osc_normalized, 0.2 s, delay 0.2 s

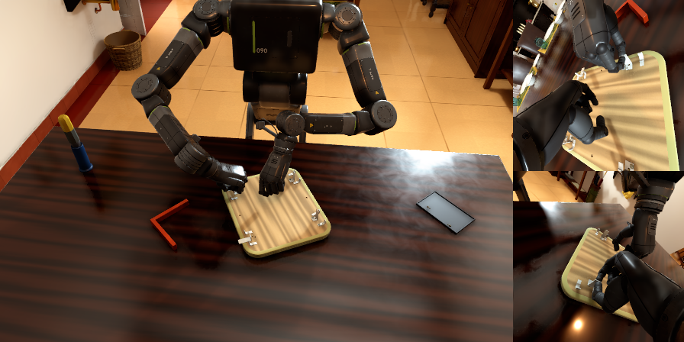R 449 -90 56, -10 4 -99, -34 94 7, 0, tips 17 39 106, 20 51 108, 7 45 63, -10 43 56, -22 42 51. L 444 32 59, -1 15 -99, -86 50 8, 13, tips 17 -28 106, 18 -67 108, 6 -44 74, -10 -40 66, -21 -40 59. Base. Camera 1299 78 943, -73 -8 -68, -11 99 -1

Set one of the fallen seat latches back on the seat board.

[0.000, 0.000, 0.000, 0.000, 0.000, 0.000, 1.00, 0.000, 0.000, 0.000, 0.000, 0.000, 0.000, 0.000, 0.000, 0.000, 0.000, 0.000, 0.000, 0.000, 0.000, 0.000, 0.007, 0.025, -0.022, 0.071, -0.085, -0.002, 0.73, 0.000, 0.000, 0.000, 0.000, 0.000, 0.000, 0.000, 0.000, 0.000, 0.000, 0.000, 0.000, 0.000, 0.000, 0.000, 0.000, 0.000, 0.000]
